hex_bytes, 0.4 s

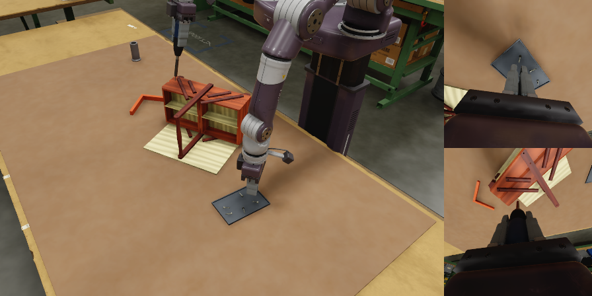R -139 459 1086, -16 98 -11, 51 -1 -86, 34. L 87 745 704, 1 100 0, -31 0 -95, 8. Base. Camera 802, 0 64 77, 100 0 0

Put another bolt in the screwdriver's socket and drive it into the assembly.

8975407E783DA53A17FFF7FD7FD7FF800800800E77800800800
